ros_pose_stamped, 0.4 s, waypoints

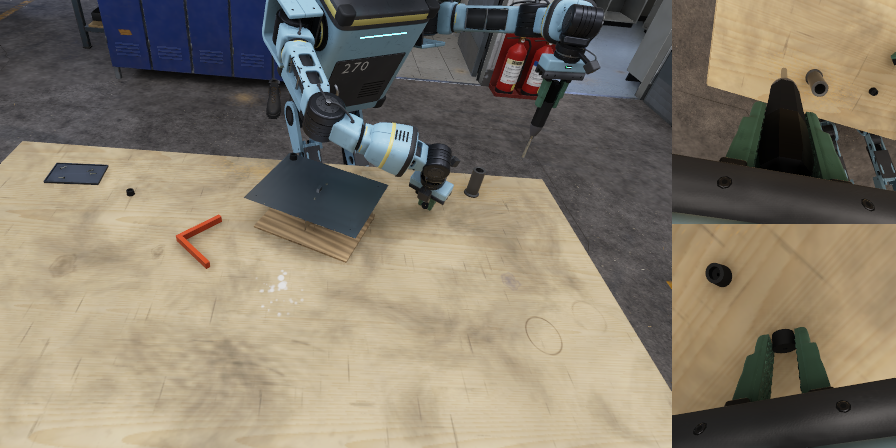R 523 -29 34, -24 29 -93, 90 42 -10, 21. L 590 247 342, -1 0 -100, -42 -91 0, 33. Base. Camera 1249 -860 837, -62 44 -65, 51 86 10
right_pose: {position: {x: 0.5229, y: -0.0286, z: 0.0341}, orientation: {x: -0.534, y: -0.823, z: -0.059, w: 0.184}}
right_gripper: {position: 0.0208}
left_pose: {position: {x: 0.5904, y: 0.2466, z: 0.3423}, orientation: {x: -0.976, y: 0.217, z: 0.003, w: 0.001}}
left_gripper: {position: 0.0333}
base: {forward: 0.0000, left: 0.0000, turn_left: 0.000}

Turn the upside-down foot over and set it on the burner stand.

right_pose: {position: {x: 0.5235, y: -0.0197, z: 0.0327}, orientation: {x: -0.467, y: -0.824, z: -0.140, w: 0.289}}
right_gripper: {position: 0.0002}
left_pose: {position: {x: 0.5901, y: 0.2464, z: 0.3438}, orientation: {x: -0.976, y: 0.217, z: 0.003, w: 0.001}}
left_gripper: {position: 0.0000}
